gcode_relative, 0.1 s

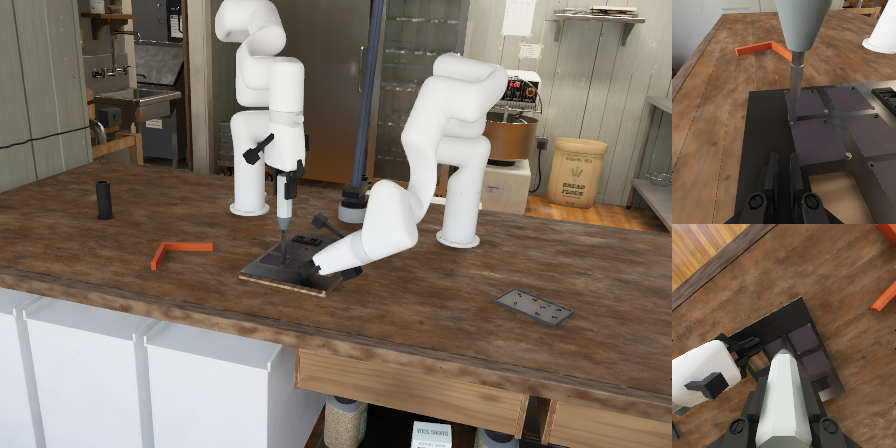R 464 -63 223, 0 1 -100, -55 -84 -1, 34. L 493 15 42, -18 -82 -54, -98 21 0, 12. Camera 1652 373 604, -91 -24 -35, -27 96 5

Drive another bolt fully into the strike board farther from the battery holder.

T1 G91 G1 X0.0 Y0.0 Z0.0 A0.0 B0.0 C0.0 S0.0
